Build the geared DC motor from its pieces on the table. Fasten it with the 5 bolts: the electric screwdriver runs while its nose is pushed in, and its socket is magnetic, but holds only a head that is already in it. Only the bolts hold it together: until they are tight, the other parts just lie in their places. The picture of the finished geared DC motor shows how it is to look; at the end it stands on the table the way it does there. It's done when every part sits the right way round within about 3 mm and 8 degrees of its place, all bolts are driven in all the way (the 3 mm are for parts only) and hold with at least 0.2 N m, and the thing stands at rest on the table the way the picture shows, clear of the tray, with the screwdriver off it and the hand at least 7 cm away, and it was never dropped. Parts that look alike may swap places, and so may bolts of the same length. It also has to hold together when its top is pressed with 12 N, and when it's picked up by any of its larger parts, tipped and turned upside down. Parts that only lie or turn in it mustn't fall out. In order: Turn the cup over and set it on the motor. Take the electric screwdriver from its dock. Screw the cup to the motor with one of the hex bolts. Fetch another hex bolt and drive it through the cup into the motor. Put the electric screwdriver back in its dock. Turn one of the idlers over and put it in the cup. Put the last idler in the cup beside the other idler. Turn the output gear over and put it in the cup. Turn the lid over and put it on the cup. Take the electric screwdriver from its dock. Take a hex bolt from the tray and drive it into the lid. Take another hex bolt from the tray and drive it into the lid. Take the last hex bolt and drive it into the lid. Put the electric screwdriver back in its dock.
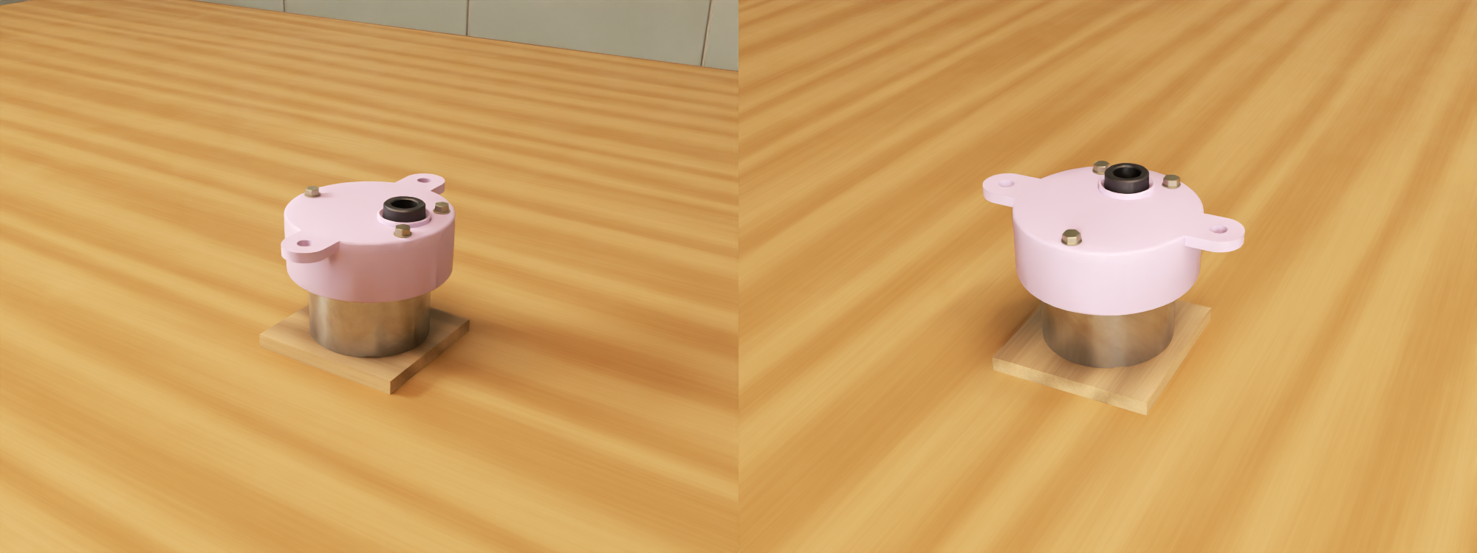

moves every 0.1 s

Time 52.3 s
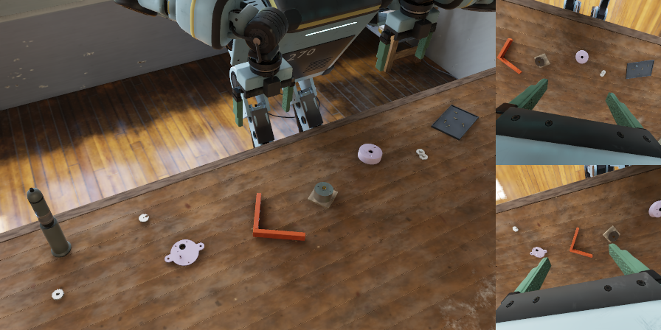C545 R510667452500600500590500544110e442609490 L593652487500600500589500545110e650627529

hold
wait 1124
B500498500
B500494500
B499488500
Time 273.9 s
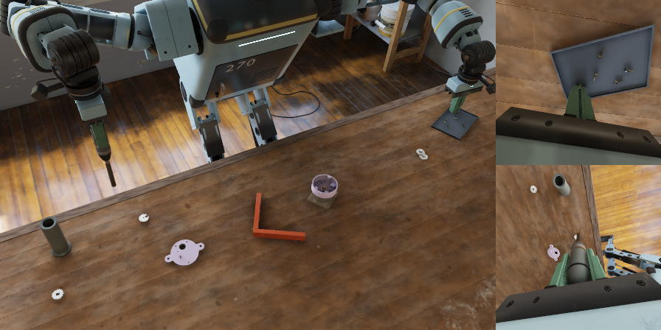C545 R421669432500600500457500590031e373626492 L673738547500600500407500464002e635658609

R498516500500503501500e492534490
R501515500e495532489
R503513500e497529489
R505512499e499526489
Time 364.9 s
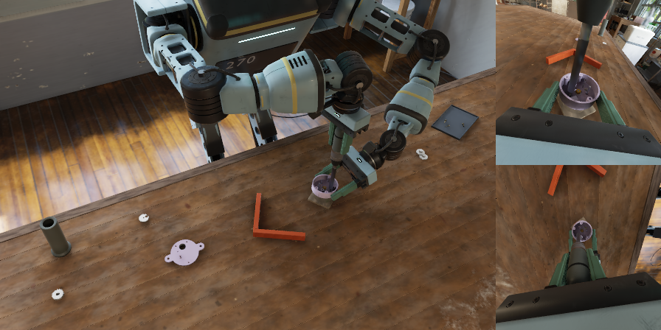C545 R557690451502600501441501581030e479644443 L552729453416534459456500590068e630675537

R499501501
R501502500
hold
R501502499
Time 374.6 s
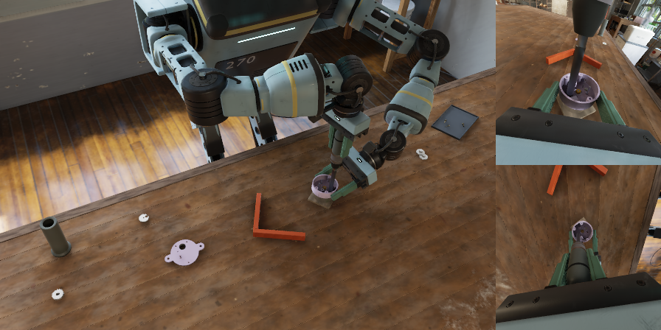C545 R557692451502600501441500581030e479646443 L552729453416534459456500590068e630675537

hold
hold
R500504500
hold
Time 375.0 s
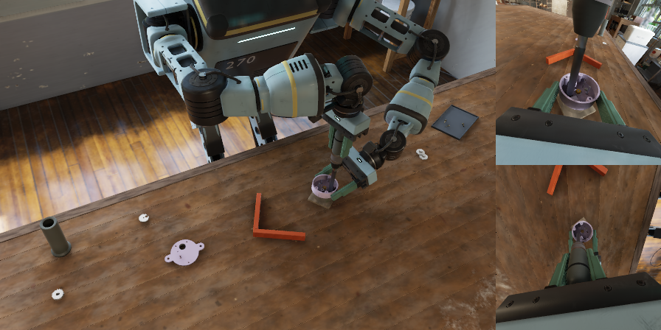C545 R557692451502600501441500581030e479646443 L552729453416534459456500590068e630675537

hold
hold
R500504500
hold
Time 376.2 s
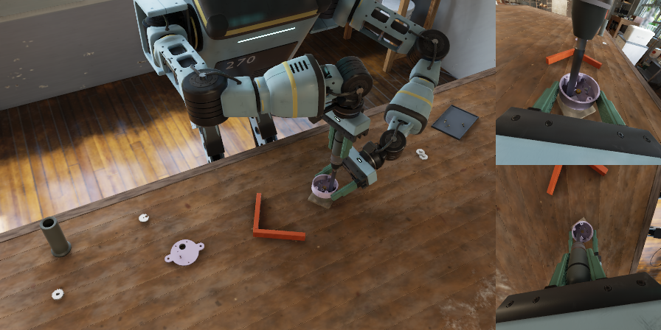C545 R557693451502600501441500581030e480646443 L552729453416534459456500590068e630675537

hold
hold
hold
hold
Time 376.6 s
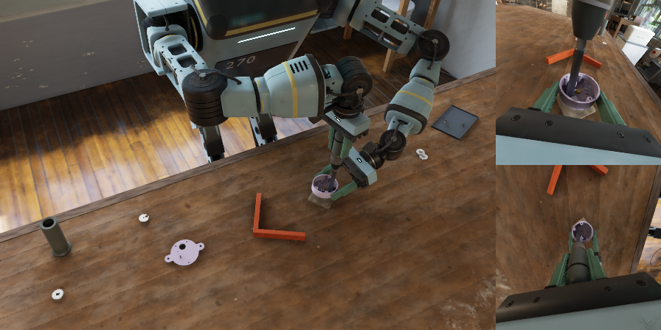C545 R557693451502600501441500581030e480646443 L552729453416534459456500590068e630675537

hold
hold
hold
hold
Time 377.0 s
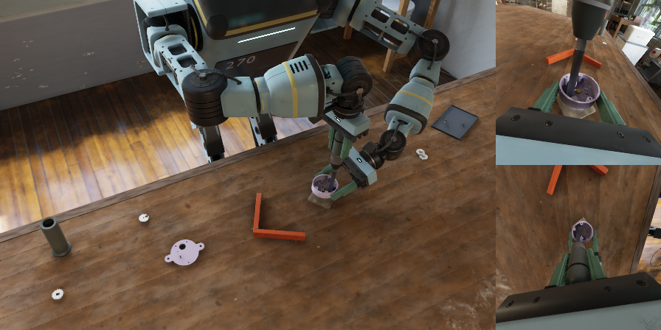C545 R557693451502600501441500581030e480646443 L552729453416534459456500590068e630675537

hold
hold
hold
hold
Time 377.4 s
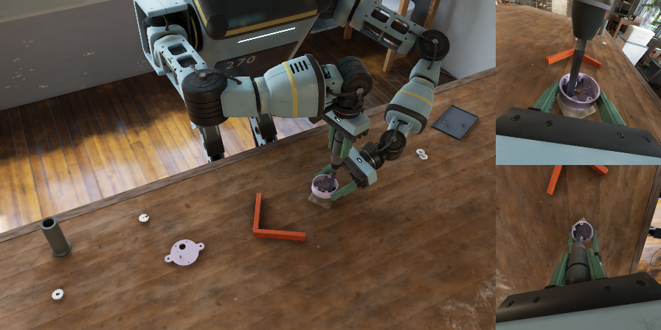C545 R557693451502600501441500581030e480646443 L552729453416534459456500590068e630675537

hold
hold
hold
hold
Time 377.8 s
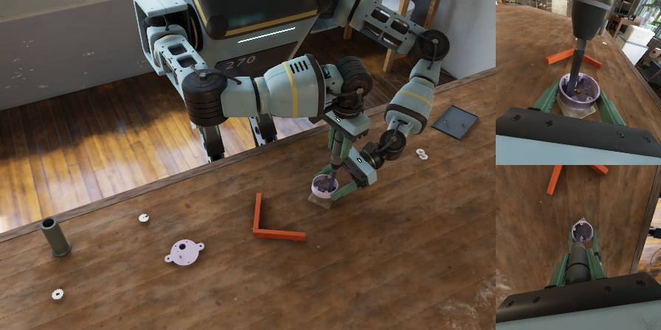C545 R557693451502600501441500581030e480646443 L552729453416534459456500590068e630675537

hold
hold
hold
hold
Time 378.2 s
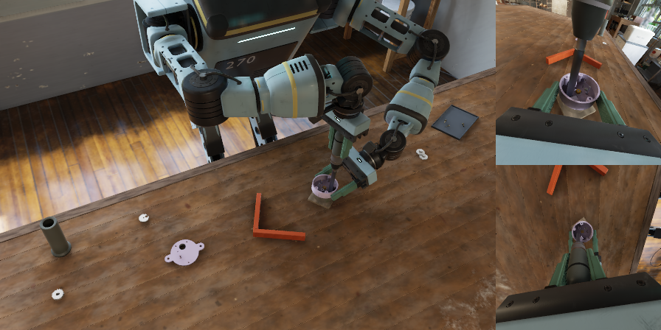C545 R557693451502600501441500581030e480646443 L552729453416534459456500590068e630675537

hold
hold
hold
hold
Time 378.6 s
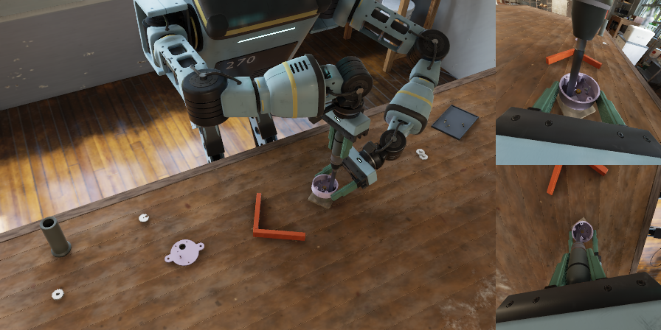C545 R557693451502600501441500581030e480646443 L552729453416534459456500590068e630675537

hold
hold
hold
hold
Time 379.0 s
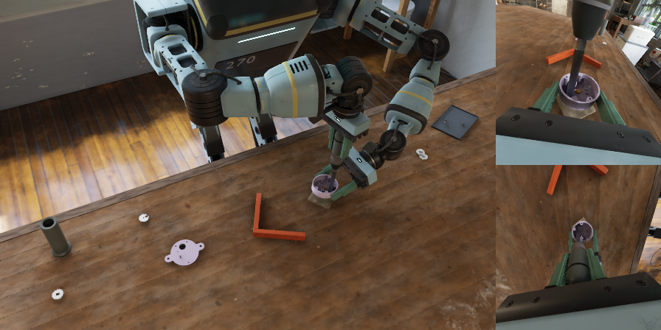C545 R557693451502600501441500581030e480646443 L552729453416534459456500590068e630675537

hold
hold
hold
hold
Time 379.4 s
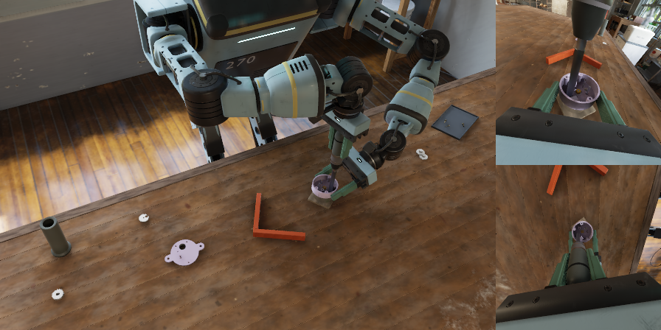C545 R557693451502600501441500581030e480646443 L552729453416534459456500590068e630675537

hold
hold
hold
hold
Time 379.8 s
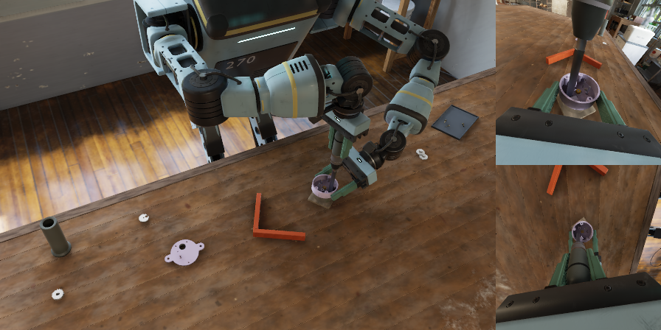C545 R557693451502600501441500581030e480646443 L552729453416534459456500590068e630675537

hold
hold
hold
hold
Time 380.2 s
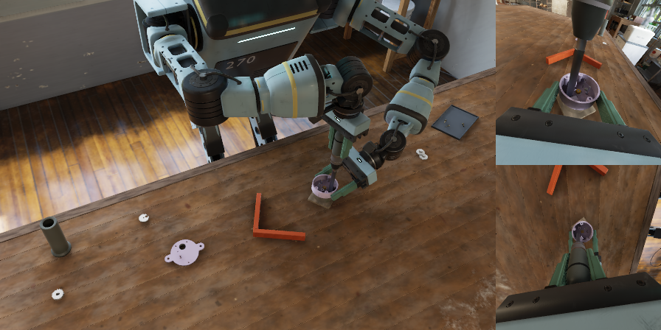C545 R557693451502600501441500581030e480646443 L552729453416534459456500590068e630675537

hold
hold
hold
hold
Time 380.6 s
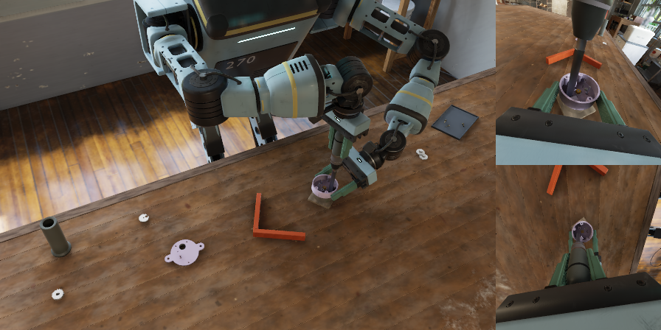C545 R557693451502600501441500581030e480646443 L552729453416534459456500590068e630675537

hold
hold
hold
hold
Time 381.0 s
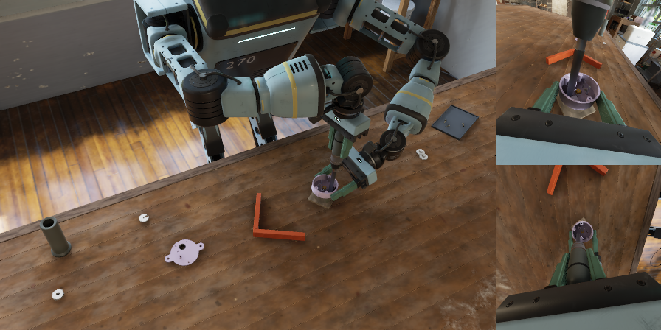C545 R557693451502600501441500581030e480646443 L552729453416534459456500590068e630675537

hold
hold
hold
hold
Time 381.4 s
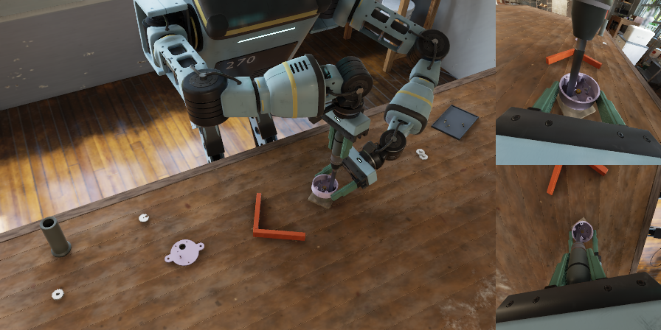C545 R557693451502600501441500581030e480646443 L552729453416534459456499590068e630675537

hold
hold
hold
hold
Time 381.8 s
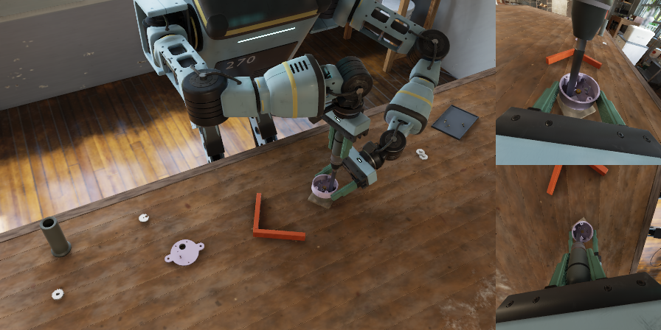C545 R557693451502600501441500581030e480646443 L552729453416534459456500590068e630675537

hold
hold
hold
hold
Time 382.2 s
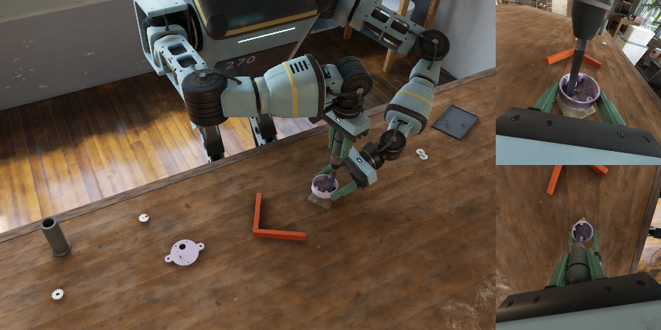C545 R557693451502600501441500581030e480646443 L552729453416534459456500590068e630675537

hold
hold
hold
hold
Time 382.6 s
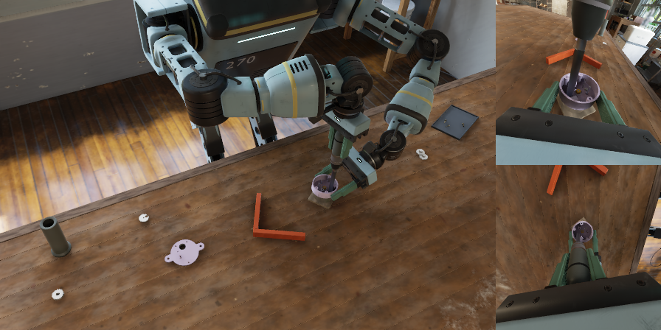C545 R557693451502600501441500581030e480646443 L552729453416534459456499590068e630675537

hold
hold
hold
hold
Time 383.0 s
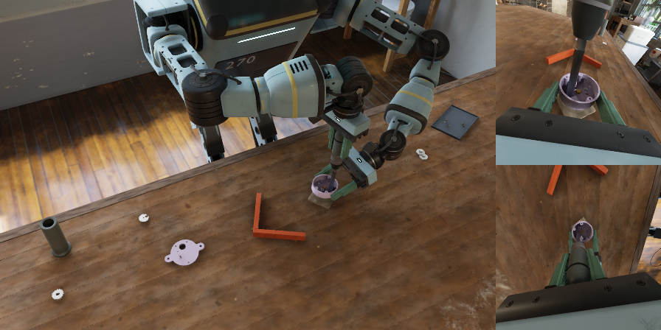C545 R557693451502600501441500581030e480646443 L552729453416534459456499590068e630675537

hold
hold
hold
hold
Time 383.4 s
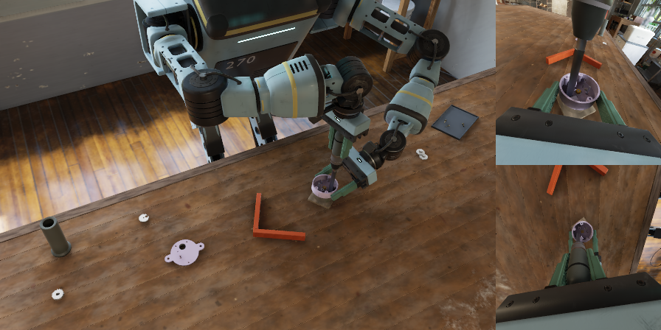C545 R557693451502600501441500581030e480646443 L552729453416534459456499590068e630675537

hold
hold
hold
hold
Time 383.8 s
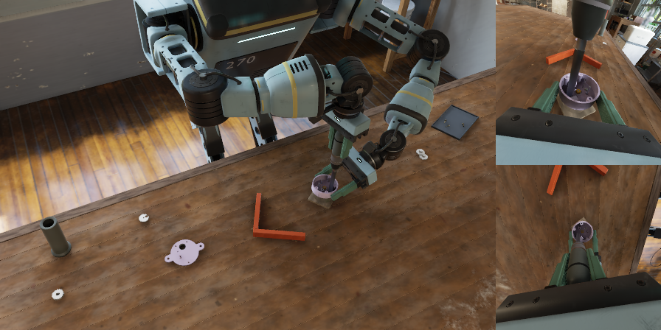C545 R557693451502600501441500581030e480646443 L552729453416534459456500590068e630675537

hold
hold
hold
hold
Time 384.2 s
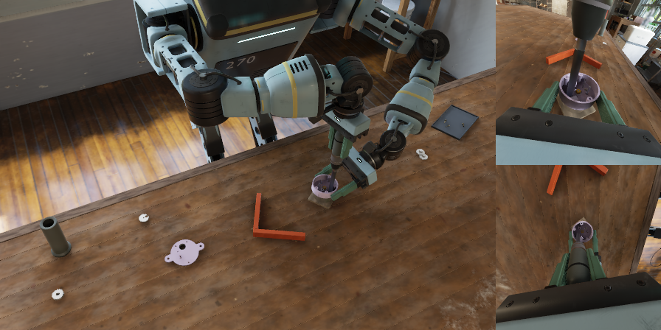C545 R557693451502600501441500581030e480646443 L552729453416534459456500590068e630675537

R500504500
R499505500
hold
hold
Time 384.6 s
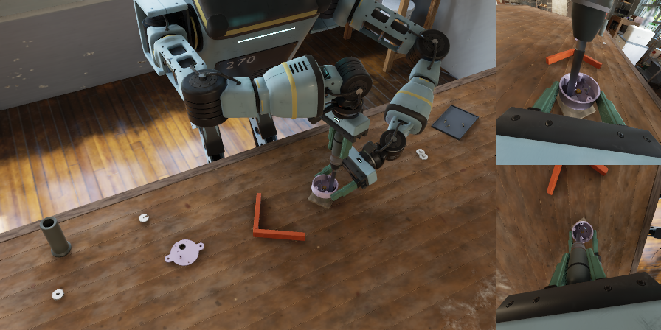C545 R557693451502600501441500581030e479646443 L552729453416534459456499590068e630675537

hold
hold
hold
hold
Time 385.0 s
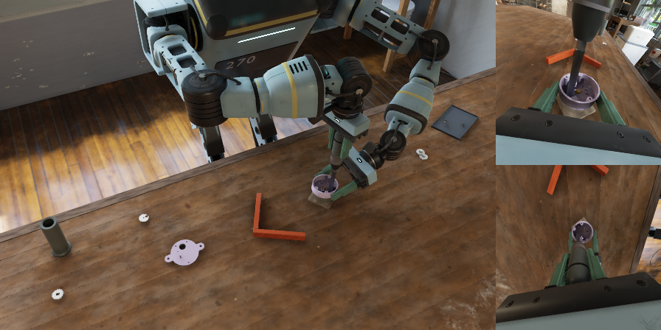C545 R557693451502600501440500580030e479646443 L552729453415534459456499590068e630675537

hold
hold
hold
L500500500
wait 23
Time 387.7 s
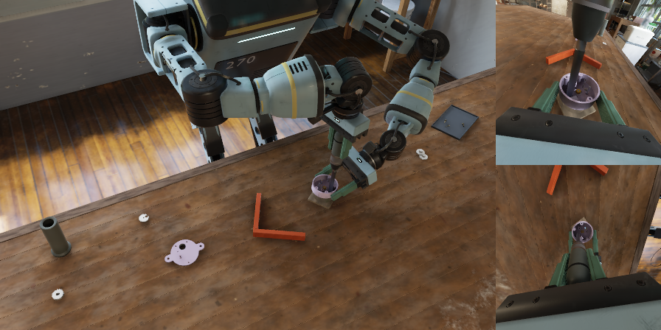C545 R557693451502600501441500581030e479646443 L552729453415534459456499590068e630675537

hold
hold
hold
hold
hold
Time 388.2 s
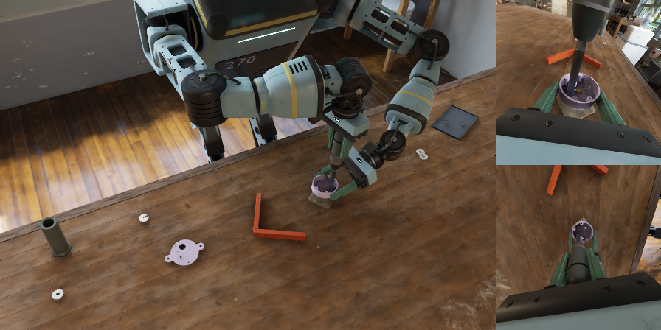C545 R557693451502600501441500581030e479646443 L552729453415534459456499590068e630675537

hold
hold
hold
hold
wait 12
